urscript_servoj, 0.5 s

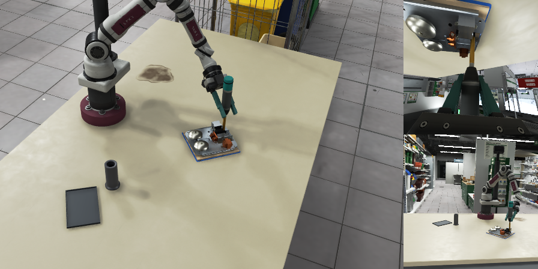R joints -30 41 111 -105 59 134, 481 60 885, 63 -53 -57, 67 74 6, 33. Camera 786 -1160 1820, -24 73 -64, 93 36 7
servoj([-0.5242, 0.7193, 1.9380, -1.8363, 1.0337, 2.3408])
rq_move(148)

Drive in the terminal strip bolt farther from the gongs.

servoj([-0.5271, 0.7162, 1.9153, -1.7929, 1.0415, 2.2713])
rq_move(255)
